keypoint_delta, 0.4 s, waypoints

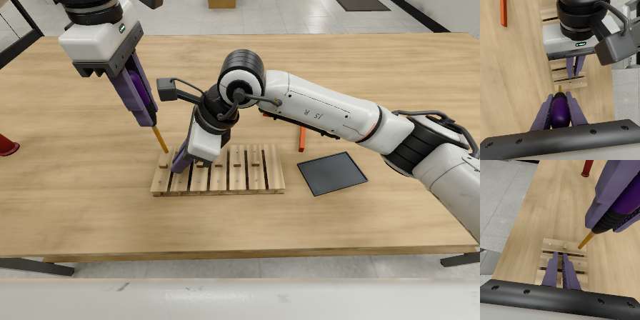R -142 372 250, -56 83 0, 0 0 100, 11. L -186 266 303, 0 100 1, 0 1 -100, 31. Base. Camera 429, 0 82 58, 100 0 0

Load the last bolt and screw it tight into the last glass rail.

R500502500500499504500500495 L500506500500500531499500469 B500500500
